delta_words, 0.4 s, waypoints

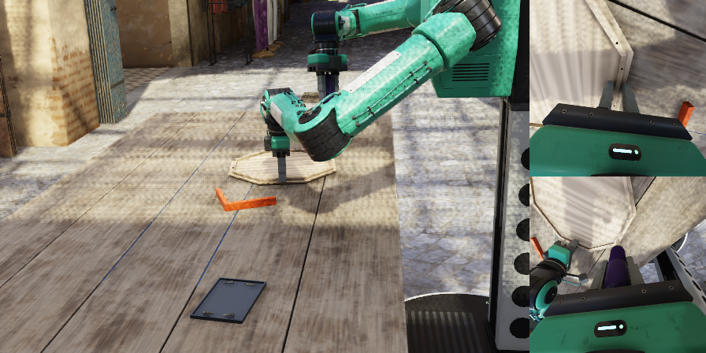R 164 384 1891, -1 97 -24, 81 14 56, 33. L 20 567 1741, 0 100 0, -3 0 -100, 18. Base. Camera 589, -2 31 95, 100 5 0

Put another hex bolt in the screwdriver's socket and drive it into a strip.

R up 1 tipaway 0 close 10 L left 1 up 12 near 4 tipaway 0 B500500500
